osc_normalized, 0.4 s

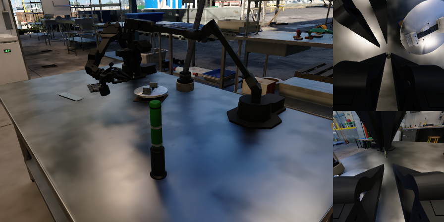R 371 7 135, -50 85 -18, 86 51 -1, 16. L 352 33 174, 0 0 -100, -100 -5 0, 8. Camera 915 945 438, -58 -71 -40, -77 64 -3

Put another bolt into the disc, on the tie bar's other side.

[0.071, -0.343, -0.131, -0.219, -0.250, 0.002, 0.57, -0.463, -0.151, -0.187, -0.037, -0.013, 0.266, 1.00]
